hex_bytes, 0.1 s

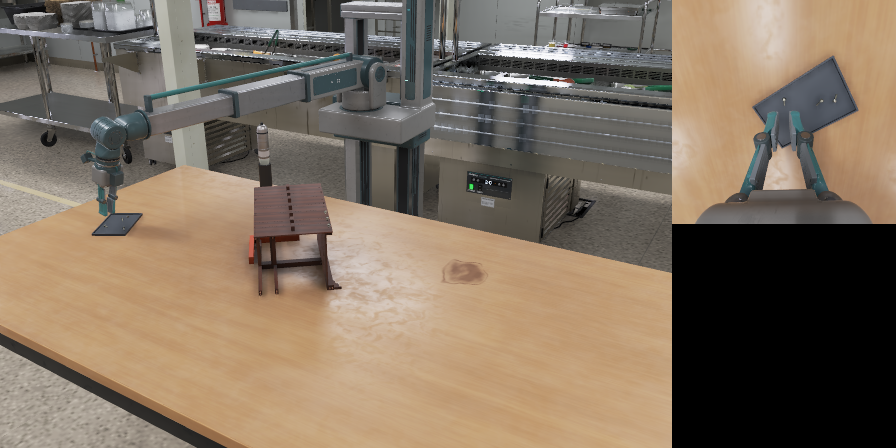R -660 700 1740, -20 98 7, 55 5 83, 13. Base. Camera 763, -1 40 92, 100 3 0

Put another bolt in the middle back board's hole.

800800800800800800DC4800800800
